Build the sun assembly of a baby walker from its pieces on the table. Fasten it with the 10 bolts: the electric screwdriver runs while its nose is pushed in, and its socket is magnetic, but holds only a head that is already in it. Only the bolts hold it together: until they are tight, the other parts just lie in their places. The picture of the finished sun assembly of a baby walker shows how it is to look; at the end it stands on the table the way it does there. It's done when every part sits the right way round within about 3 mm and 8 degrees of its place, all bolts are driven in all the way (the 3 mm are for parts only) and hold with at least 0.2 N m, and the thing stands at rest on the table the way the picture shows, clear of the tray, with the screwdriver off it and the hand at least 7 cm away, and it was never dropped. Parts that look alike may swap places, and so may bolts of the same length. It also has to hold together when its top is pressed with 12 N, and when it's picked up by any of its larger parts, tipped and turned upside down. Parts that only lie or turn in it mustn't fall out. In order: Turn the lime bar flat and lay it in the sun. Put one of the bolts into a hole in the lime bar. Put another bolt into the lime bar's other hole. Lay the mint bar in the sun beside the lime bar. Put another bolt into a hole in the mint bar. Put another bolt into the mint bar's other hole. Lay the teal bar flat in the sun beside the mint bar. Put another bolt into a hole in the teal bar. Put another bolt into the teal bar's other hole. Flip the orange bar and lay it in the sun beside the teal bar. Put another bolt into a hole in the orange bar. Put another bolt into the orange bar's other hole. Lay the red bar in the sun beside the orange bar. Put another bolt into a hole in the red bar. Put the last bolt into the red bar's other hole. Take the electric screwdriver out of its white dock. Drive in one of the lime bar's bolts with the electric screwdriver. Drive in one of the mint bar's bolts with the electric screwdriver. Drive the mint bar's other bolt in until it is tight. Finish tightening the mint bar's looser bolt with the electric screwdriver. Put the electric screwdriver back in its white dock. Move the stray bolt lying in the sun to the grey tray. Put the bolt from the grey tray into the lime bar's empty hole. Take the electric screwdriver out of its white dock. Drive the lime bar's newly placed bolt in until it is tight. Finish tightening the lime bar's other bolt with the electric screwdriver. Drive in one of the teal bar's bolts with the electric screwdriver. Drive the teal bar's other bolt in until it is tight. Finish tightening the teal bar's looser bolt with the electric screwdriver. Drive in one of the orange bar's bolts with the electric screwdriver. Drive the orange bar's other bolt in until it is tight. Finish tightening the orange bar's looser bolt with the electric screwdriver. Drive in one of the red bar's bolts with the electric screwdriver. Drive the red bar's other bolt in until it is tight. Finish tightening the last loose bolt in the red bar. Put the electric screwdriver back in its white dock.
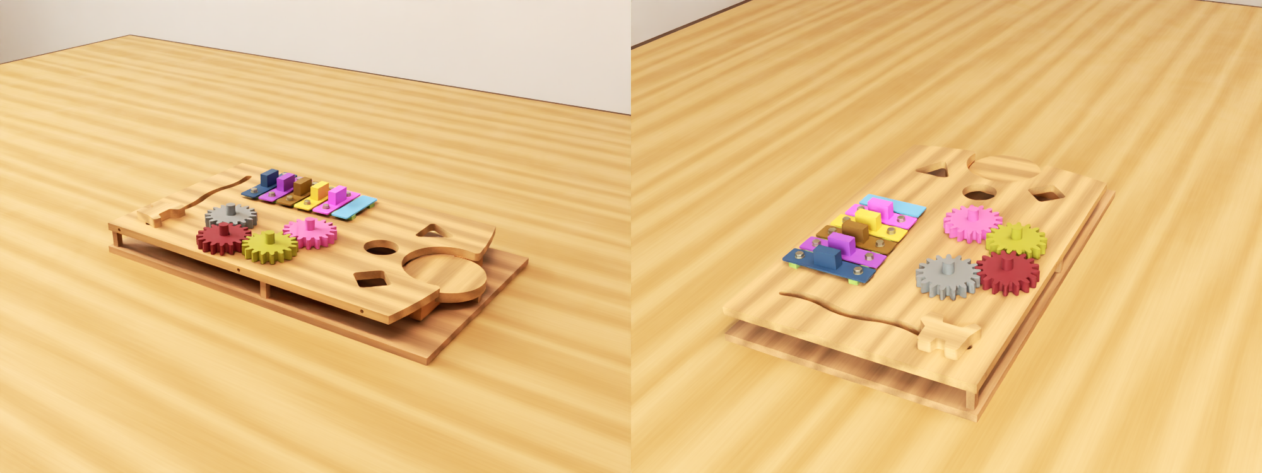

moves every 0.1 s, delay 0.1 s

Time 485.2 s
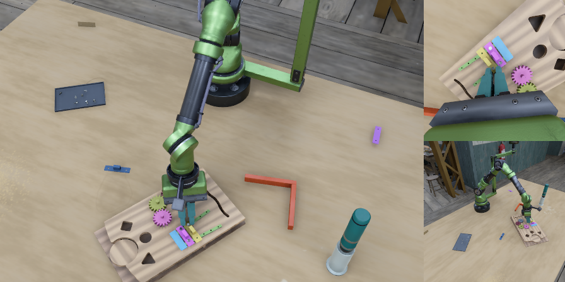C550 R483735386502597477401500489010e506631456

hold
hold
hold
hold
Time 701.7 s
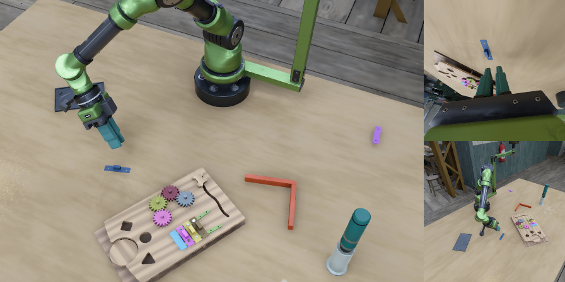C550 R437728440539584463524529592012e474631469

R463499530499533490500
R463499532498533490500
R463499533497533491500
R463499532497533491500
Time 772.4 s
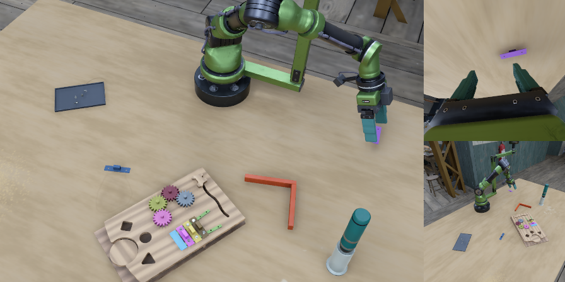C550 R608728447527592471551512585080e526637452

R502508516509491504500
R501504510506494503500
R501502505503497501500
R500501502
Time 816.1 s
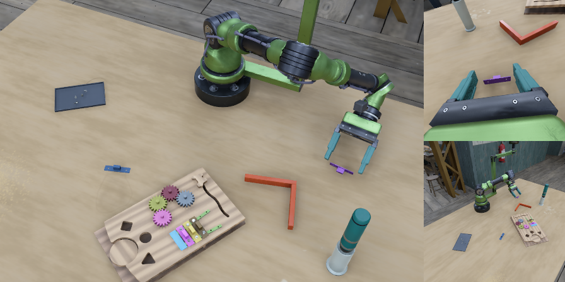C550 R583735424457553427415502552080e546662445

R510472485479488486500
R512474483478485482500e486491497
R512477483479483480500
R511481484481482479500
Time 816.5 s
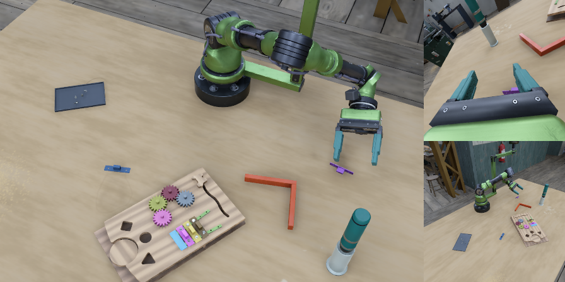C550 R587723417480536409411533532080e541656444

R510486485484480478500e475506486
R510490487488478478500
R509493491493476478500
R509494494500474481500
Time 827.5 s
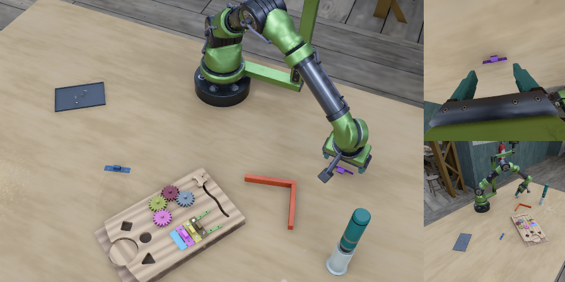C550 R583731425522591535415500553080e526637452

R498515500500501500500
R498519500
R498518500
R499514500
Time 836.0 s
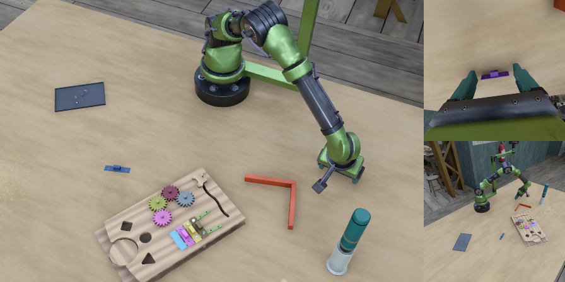C550 R582742425523591535415500553073e526642448

R500500500500500500460
R500500500500500500490
R500500500500500500490
R500500500500500500490
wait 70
R500495500
R500489500500501500500
R500483500503507501500
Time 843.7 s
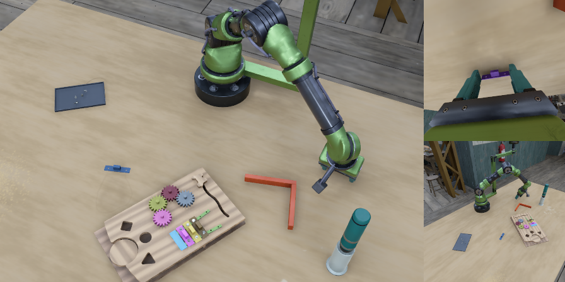C550 R582741425523591535415501553064e526641449

R500480501506515503500
R500480500509522505500
R501481501512527507500
R501484501514529507500
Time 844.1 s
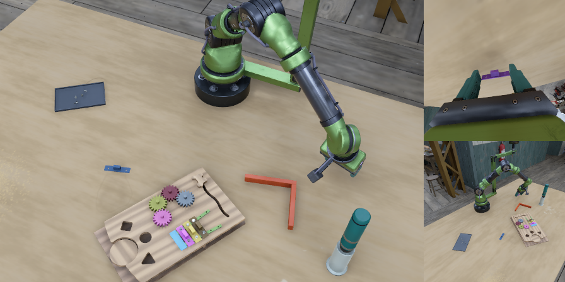C550 R582733425527589537429492570064e525638452

R501487501515530508500e502496505
R501491501515529509500
R501494501515528509500
R500498501516528509500
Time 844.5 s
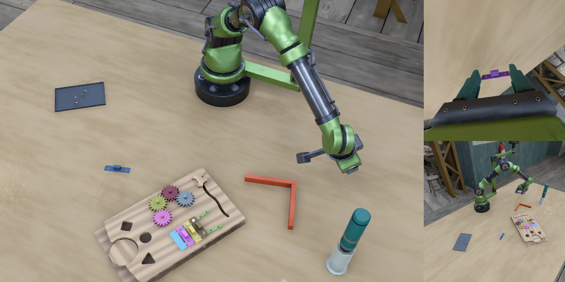C550 R583727425534584543468467589064e525636453

R500500502517527510500
R500502502518527511500
R500503501518527511500
R500502501518526512500
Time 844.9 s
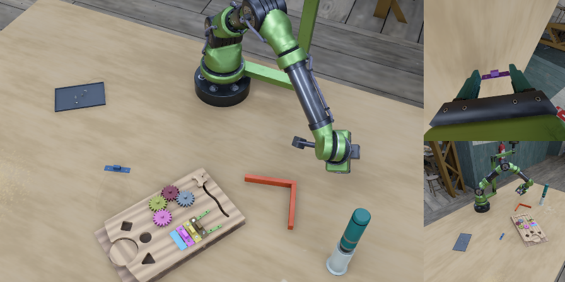C550 R583727426542577548513443581064e526637453

R500501501519525512500
R501500500519525511500
R501499500519525511500
R500498501520525512500e507502501
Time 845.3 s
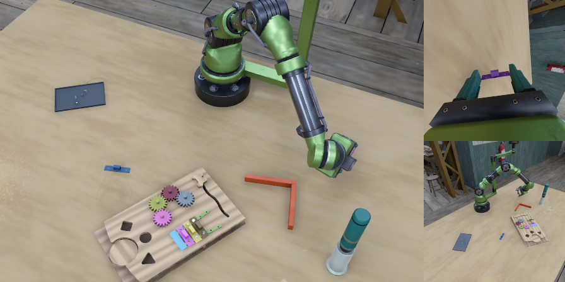C550 R583728426549570551551429549064e528639451

R500497501521524512500
R501497500521523512500
R500497500522522513500
R499498500523522513500
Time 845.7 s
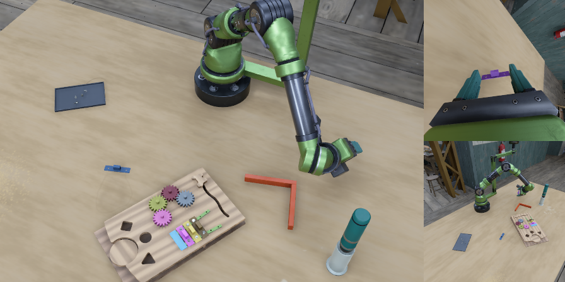C550 R583727426556564553572431508064e530640451

R500500500523522512500
R500504501523521512500
R500508500524520513500
R500512499524519513500
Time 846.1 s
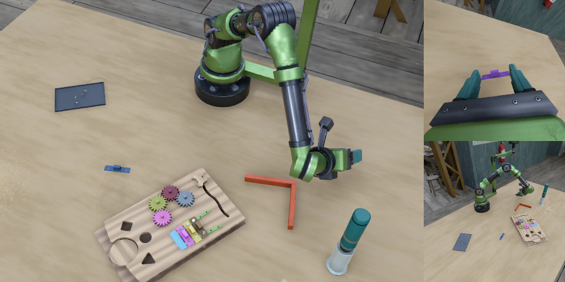C550 R583726426563556554578451460064e531642450

R500515499523519513500
R500516499519516511500
R499517500514511508500
R499516500509506505500
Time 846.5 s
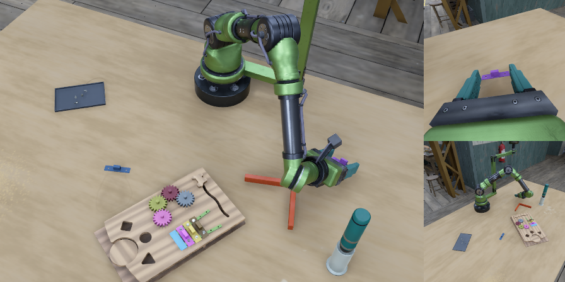C550 R583733426569548554565490425064e534648447

R500514500504503502500
R500511499
R500508500
R500504500
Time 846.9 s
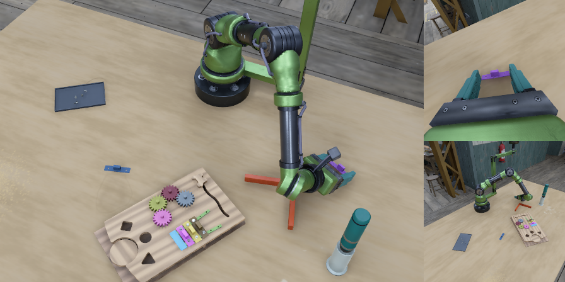C550 R582739426571546554561499421064e535652444

hold
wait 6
R500500500500500500516
hold
hold
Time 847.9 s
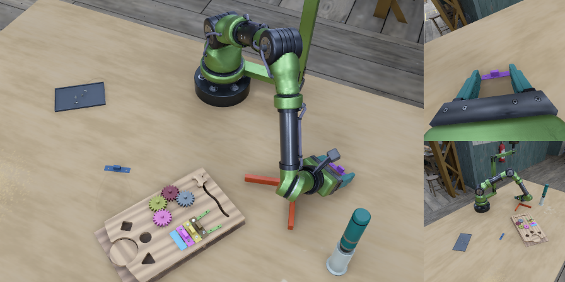C550 R582740426571546554561499421064e535653444

hold
hold
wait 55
R500494500e503496504
R500486502500499500460
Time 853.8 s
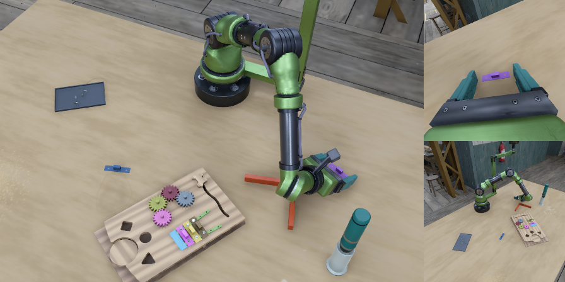C550 R582740426571546554561499421080e535653444

R499475508503494497460
R498467517507488493460
R495467526511481489500
R493470533514474486500
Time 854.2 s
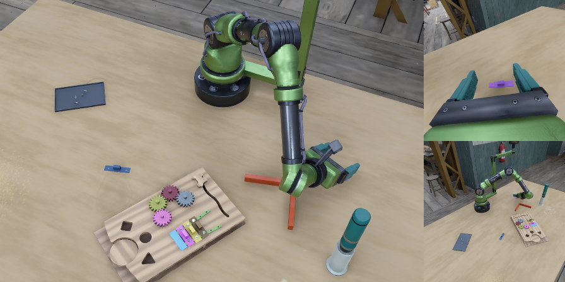C550 R582730430567540562568499427079e533649446

R491477534515472484468
R489483531514472482500
R489487527512472480500
R489490522508473478500
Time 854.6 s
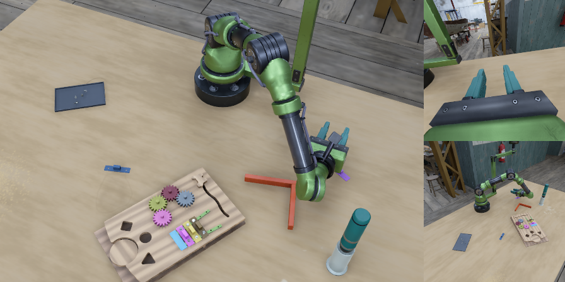C550 R578719445542511590591492459040e527656439

R490494514501476476500
R492498508494479474500
R494501503489480474500
R496504499485482474500
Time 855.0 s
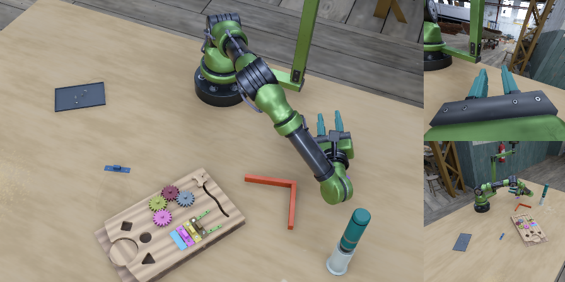C550 R574716452507501600591459494032e523668433

R497506496482483475500
R498506493481482476500
R499506492480481477500e508481508
R500506491480481479500
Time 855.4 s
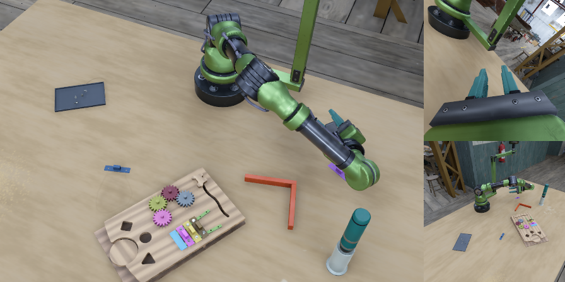C550 R573718450485529594565431532032e523667434

R501505490480480480500
R502504489481478481500
R504503487481477481500
R506503486480477482500
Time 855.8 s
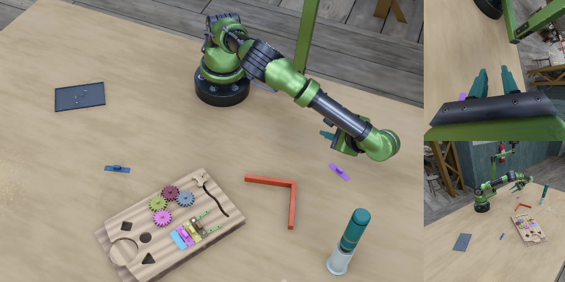C550 R573721445473563573527432568032e525657438

R508503485480477483500
R510504484481476484500
R512508482481476484500e491487506
R513512481481477483500
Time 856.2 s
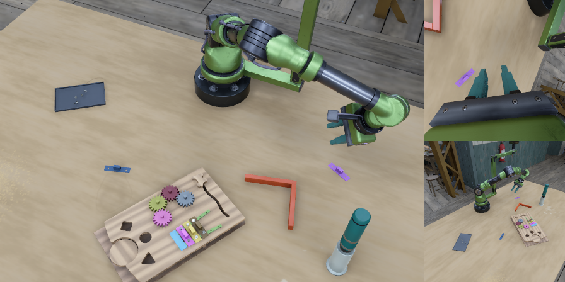C550 R577722438472588539482455588032e524648443

R513517481483480483500
R513521483486483484500
R510519488490487486500
R507515493494492489500
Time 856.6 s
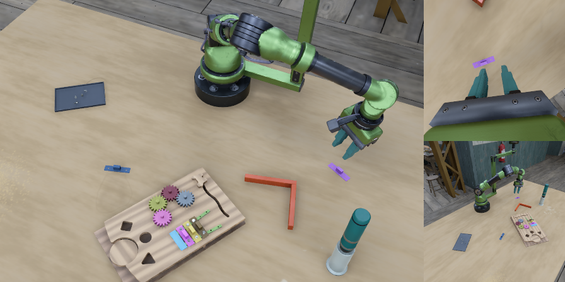C550 R583729430488599507447487584032e519645444

R505510496497495493500
R502506498498497496500
R501502499
hold
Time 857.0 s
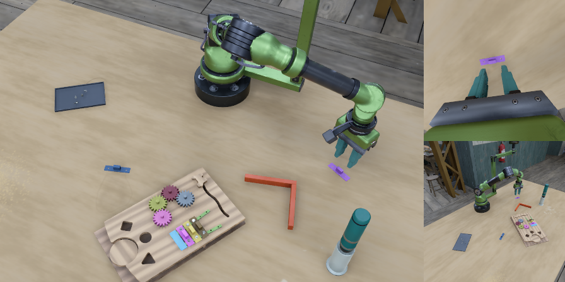C550 R585734428499600501439499579032e515647442

hold
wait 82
R499505499
R498512497e497508494
R498516497
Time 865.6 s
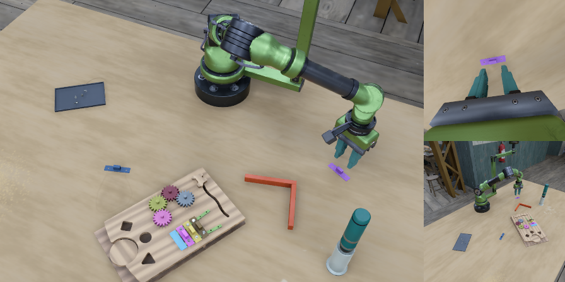C550 R585735428500600500439500579032e514647442

R498517498
R499514499
R500509499
R500504500
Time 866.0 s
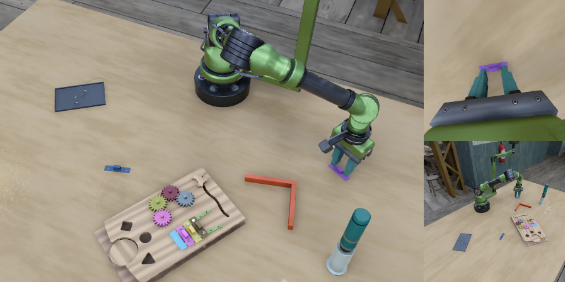C550 R584742427500600500439500579032e515651439

R500501500
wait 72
R500500500500500500468
hold
hold
hold
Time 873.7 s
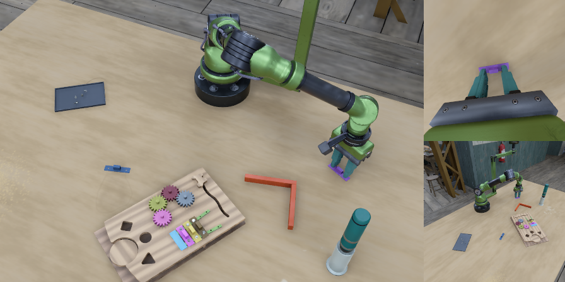C550 R584743427500600500439500579032e515652439

hold
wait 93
R500499500
R500493500
R498486499
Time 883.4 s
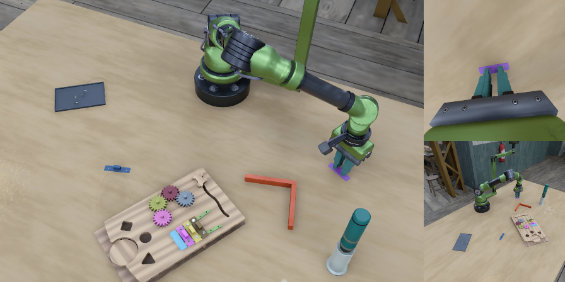C550 R584743427500600500439500579017e515652439

R490478493498501502500
R480472487496501504500
R469472483495501507500
R461476480495501509500e485481514
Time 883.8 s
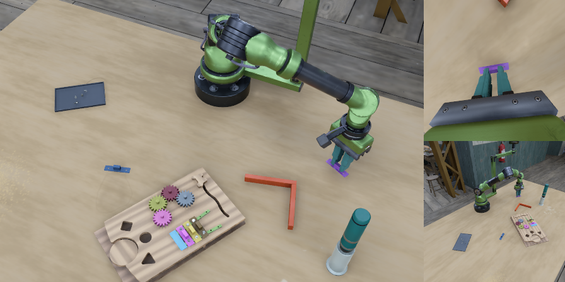C550 R580734424497600497440501580017e512645443

R456484480497502509500
R454491480499502508500
R453497479502502506500
R453500479504502504500
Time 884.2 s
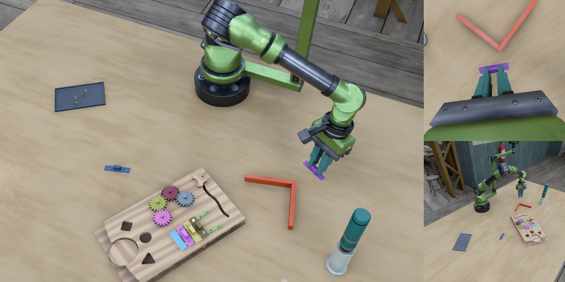C550 R561726415484598492442497581017e504638449

R453501479504501502500e475501502
R454500480503501501500
R455499480503502499500
R456498480502501498500
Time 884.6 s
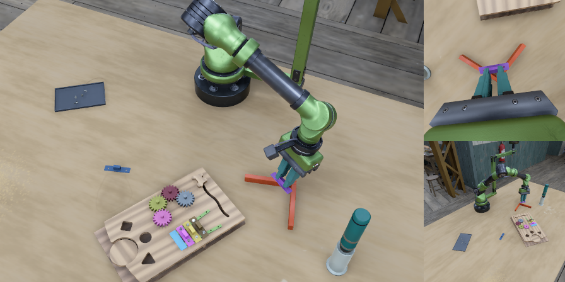C550 R539726406481598499444490582017e494638451

R455500480502501496500
R455501479502501495500e470508505
R454502479500501493500
R456501479499501492500
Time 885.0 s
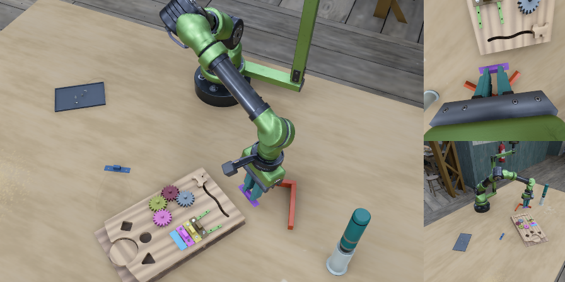C550 R519726397487599502444491583017e482640453

R463501482499500493500
R471502486498500494500
R482505491498500496500
R492507496499500498500
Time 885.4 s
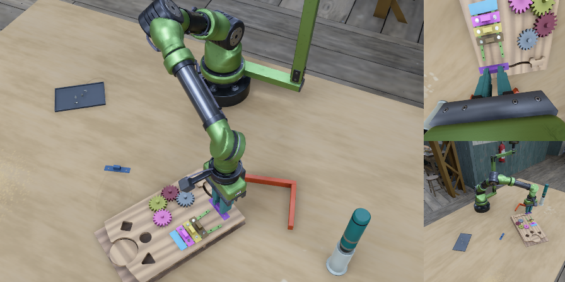C550 R504727390497600501444497583017e471644456

R497507499
R499505500
hold
hold
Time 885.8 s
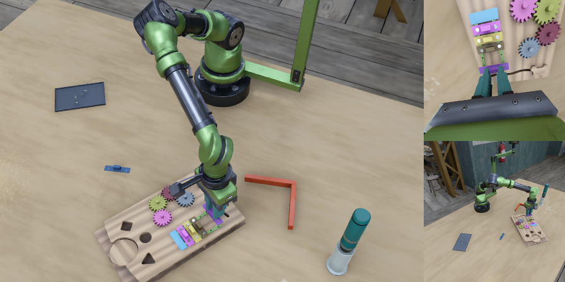C550 R500729389500600499444501583017e469645456

hold
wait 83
R500501499
R496503497
R493506495
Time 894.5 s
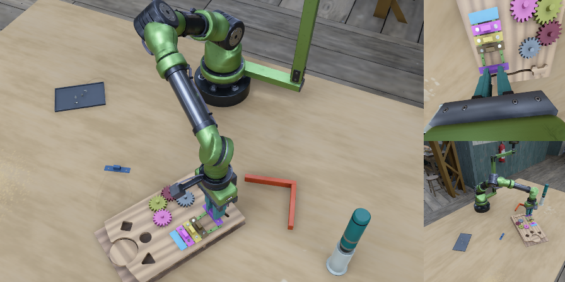C550 R500730388500600499444500583017e470646456

R491508494
R492509494
R495508496
R498506498
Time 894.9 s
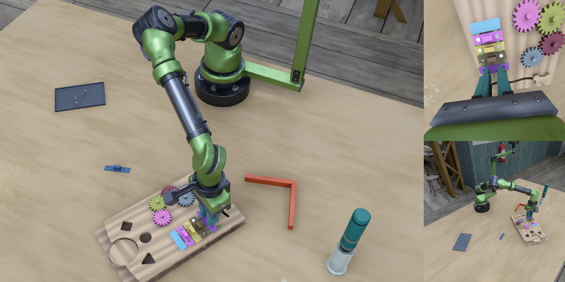C550 R497733386500600500444500583017e469648454

R499505499
R499504499
hold
R500501500
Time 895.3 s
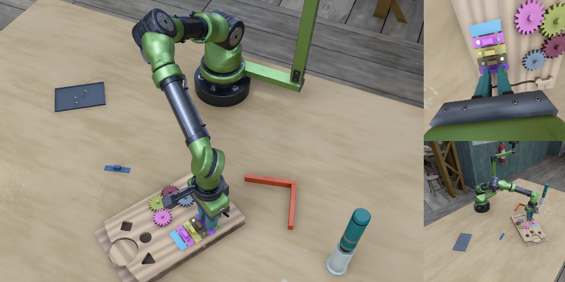C550 R496735386500600500444500583017e468650453

hold
hold
hold
hold
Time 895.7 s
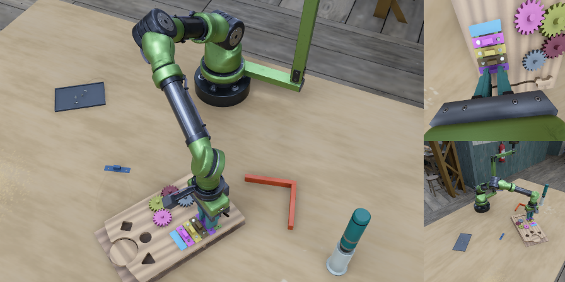C550 R496735386500600500444500583017e468650453

hold
hold
hold
hold
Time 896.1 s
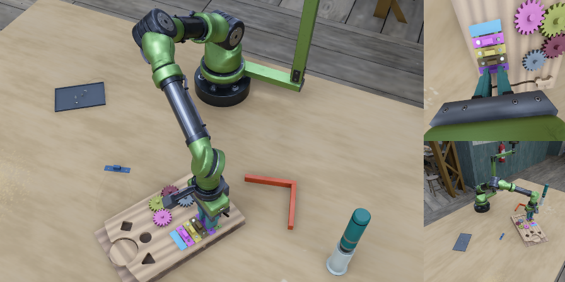C550 R496735386500600500444500583017e468650453

hold
hold
hold
hold
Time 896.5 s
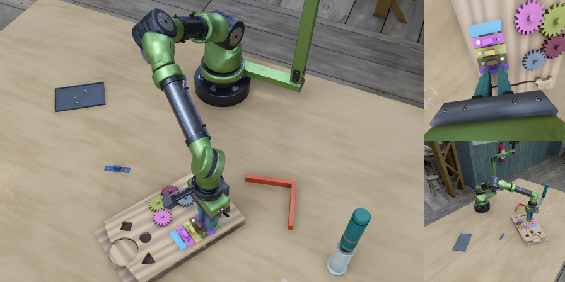C550 R496735386500600500444500583017e468650453

hold
hold
hold
hold
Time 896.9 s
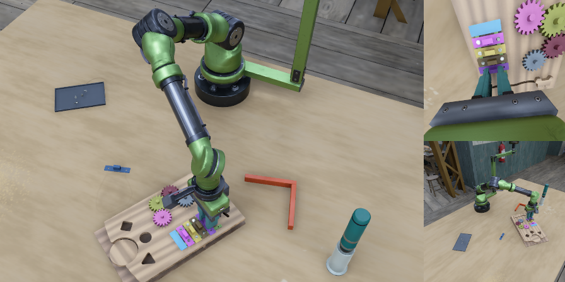C550 R496735386500600500444500583017e468650453

hold
hold
hold
hold
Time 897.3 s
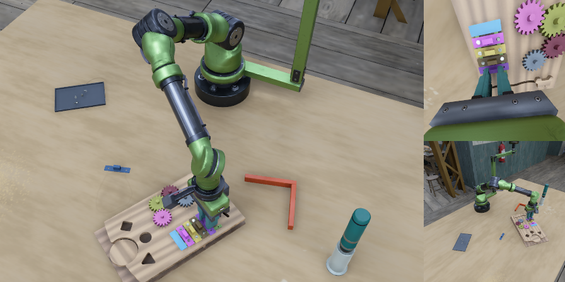C550 R496735386500600500444500583017e468650453

R500501500500500500514
R500501500500500500508
hold
hold
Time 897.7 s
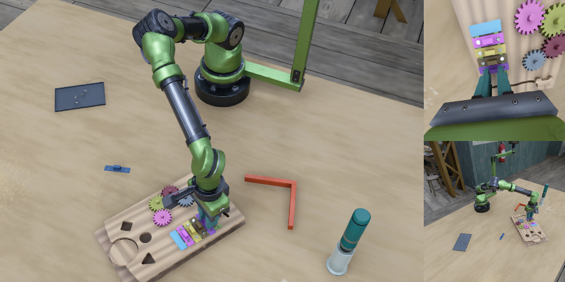C550 R496735386499600500444500583017e469650453

hold
hold
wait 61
R500494500
R499488501500501500487
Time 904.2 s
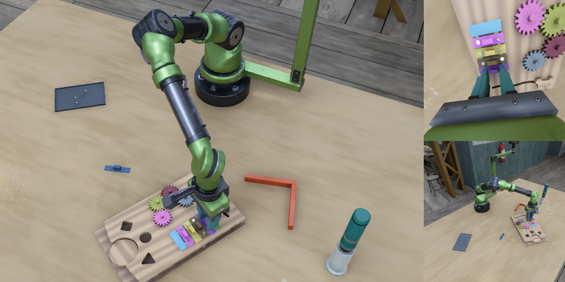C550 R496735386500600500444500583025e468650453

R494486506501506502500e500492506
R487487513503514506500
R480491520504522509500
R476496526505528512500
